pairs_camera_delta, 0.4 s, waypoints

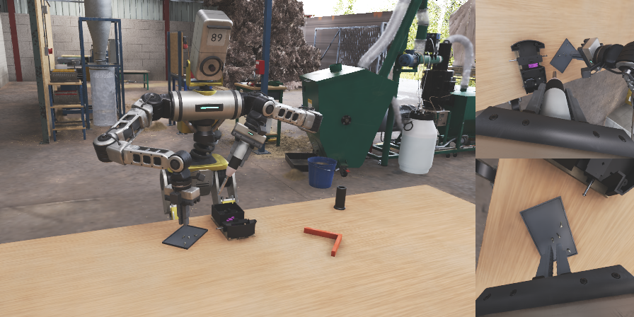R -180 208 1327, 2 96 29, 87 12 -47, 8. L -6 6 1378, -46 89 9, -89 -44 -15, 36. Base. Camera 643, 3 -96 -28

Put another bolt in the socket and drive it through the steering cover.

R: position x=-10 y=+14 z=-3 rotation rx=-1.4 ry=-4.0 rz=+3.0 grip=+1 | L: position x=+0 y=-1 z=+0 rotation rx=-0.5 ry=+0.4 rz=+0.2 grip=-10 | base forward=+0 left=+0 turn_left=+0.0
